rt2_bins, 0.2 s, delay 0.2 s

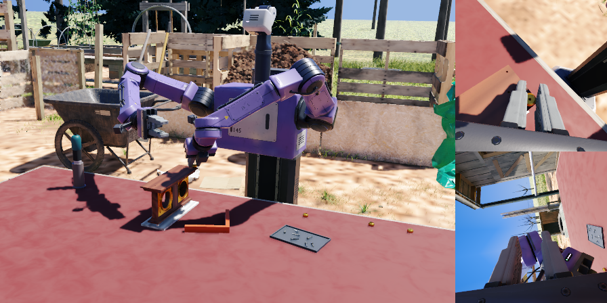R 534 -122 281, 42 91 0, 0 0 -100, 30. L 412 -83 149, -48 -52 -71, -73 68 0, 16. Base. Camera 1642 650 593, -86 -43 -27, -45 89 2

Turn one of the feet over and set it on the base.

0 128 128 128 128 128 128 175 127 128 126 128 128 128 224 128 128 128
